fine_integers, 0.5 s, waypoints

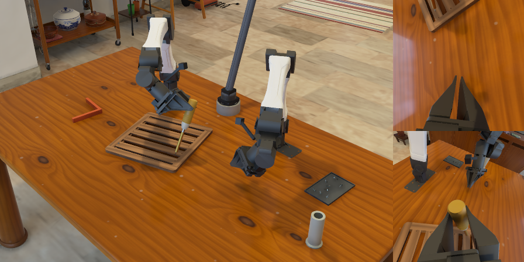R 332 132 205, -20 79 -57, 81 46 35, 31. L 340 339 75, 24 -48 -84, -88 26 -40, 9. Camera 1321 1198 1026, -58 -61 -54, -72 69 -2
33234,13180,20454,-10053,-21402,-9518,3117,33981,33863,7519,16566,-24351,8484,948

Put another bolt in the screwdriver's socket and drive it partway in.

34053,13649,18297,-10488,-21319,-9473,2128,30406,44252,6593,19240,-24591,6178,922
